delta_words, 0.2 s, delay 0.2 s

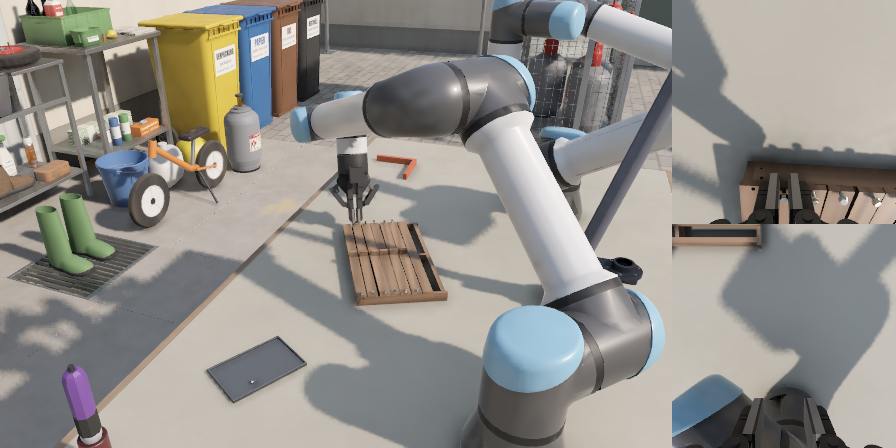R 382 431 1331, 1 100 0, -8 0 100, 30. L 38 644 1271, 5 96 -29, 99 0 15, 6. Camera 1454, -1 47 88, 100 2 0

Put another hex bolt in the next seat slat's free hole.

L near 1 tipaway 0 open 4
